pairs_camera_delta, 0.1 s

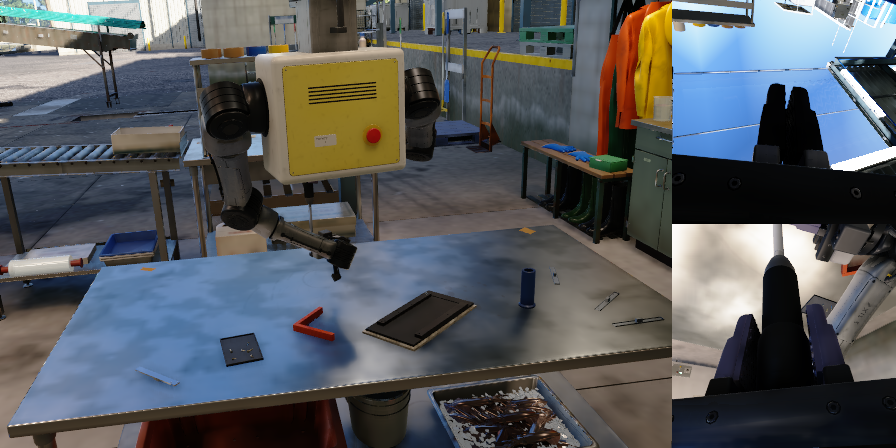R -88 -139 1942, -10 99 9, 81 14 -57, 35. L -67 53 1986, -49 -21 85, -87 19 -45, 4. Base. Camera 819, -5 -95 -31

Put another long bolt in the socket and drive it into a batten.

R: position x=+3 y=-7 z=-2 rotation rx=+0.3 ry=-0.4 rz=+0.1 grip=-35 | L: position x=+8 y=+9 z=-11 rotation rx=+0.4 ry=+0.9 rz=-3.0 grip=+5 | base forward=+0 left=+0 turn_left=+0.0
